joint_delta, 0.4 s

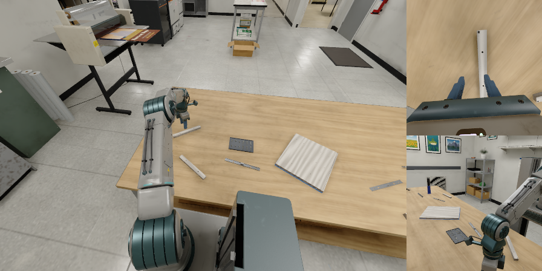R joints 71 70 -18 51 19 61 -126, 199 -676 56, 1 0 -100, -62 78 0, 45. Torso joints 531. Base. Head -80 47. Camera -63 71 782, 12 -67 -73, -98 -17 0

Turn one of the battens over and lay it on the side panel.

R496492483536522479481497 T497
